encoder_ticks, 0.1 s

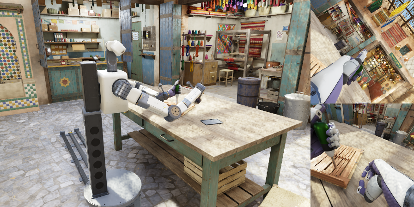R joints 57 16 -29 68 69 -81 1, 660 -62 113, -28 41 -87, 82 57 0, 1, tips 17 35 106, 18 59 108, 6 43 74, -10 40 66, -21 39 60. L joints 68 29 -91 104 142 80 11, 651 35 232, 77 -59 22, -58 -81 -14, 0, tips 68 -94 79, 21 -46 88, 5 -39 82, -11 -36 77, -29 -45 78. Torso joints 579. Base. Camera -282 -1467 609, 39 88 -28, 91 -41 -1
2697,2231,1716,2822,2833,1129,2063,1,17,35,106,18,59,108,6,43,74,-10,40,66,-21,39,60,2816,2377,1017,3236,3662,2956,2169,0,68,-94,79,21,-46,88,5,-39,82,-11,-36,77,-29,-45,78,579,0,0,2048

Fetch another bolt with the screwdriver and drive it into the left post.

2698,2232,1716,2824,2833,1127,2065,1,17,35,106,18,59,107,6,43,74,-10,40,66,-21,39,60,2838,2423,1020,3205,3670,2889,2206,0,64,-95,80,21,-45,83,5,-40,76,-11,-36,73,-29,-45,77,578,0,0,2048
